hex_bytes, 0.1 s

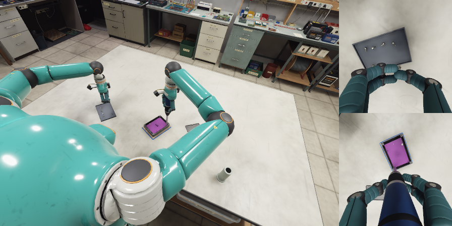R 41 592 569, -1 100 2, -38 -3 92, 27, tips 0 -23 144, 12 21 146, -12 21 146. L -345 711 713, 4 100 -2, -19 3 98, 0, tips 0 6 128, 12 -4 130, -12 -4 130. Base. Camera 1530, 6 74 66, 100 -8 0

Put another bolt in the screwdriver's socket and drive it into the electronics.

800800800800800800E798008008008008008008008008007C27BD7CA8597B066AFFF800800800800800800800800800800800800
